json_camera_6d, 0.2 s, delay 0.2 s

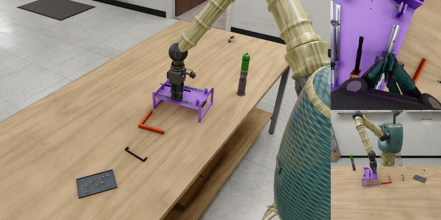R 57 -66 1482, 0 83 55, -47 49 -74, 6. Base. Camera 946, -3 -79 -61
{"arm": {"position": [0.057, -0.066, 1.482], "rotation": [0.885, 0.259, -0.386, -0.465, 0.486, -0.740], "gripper": 0.006}, "base": [0.000, 0.000, 0.000]}

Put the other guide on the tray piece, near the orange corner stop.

{"arm": {"position": [0.056, -0.066, 1.483], "rotation": [0.889, 0.254, -0.381, -0.457, 0.488, -0.743], "gripper": 0.026}, "base": [0.000, 0.000, 0.000]}
